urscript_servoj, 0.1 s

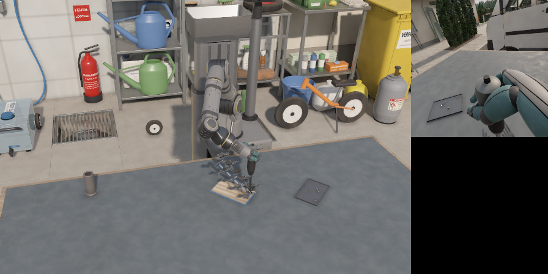R joints 44 27 19 90 55 72 -38, 509 -36 957, -21 80 -57, 98 19 -9, 3, tips 13 28 103, 18 45 105, 3 42 103. Torso joints 429. Base. Camera 1742 -602 1843, -82 24 -52, 27 96 1
servoj([0.7623, 0.4742, 0.3282, 1.5748, 0.9586, 1.2504, -0.6635])
rq_move(246)
set_thumb([0.013, 0.028, 0.103])
set_index([0.018, 0.045, 0.105])
set_middle([0.003, 0.042, 0.103])
set_torso([0.429])
set_base([0.000, 0.000, 0.0000])

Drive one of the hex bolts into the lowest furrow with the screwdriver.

servoj([0.7626, 0.4718, 0.3283, 1.5850, 0.9596, 1.2442, -0.6711])
rq_move(255)
set_thumb([0.013, 0.032, 0.103])
set_index([0.018, 0.042, 0.104])
set_middle([0.004, 0.040, 0.102])
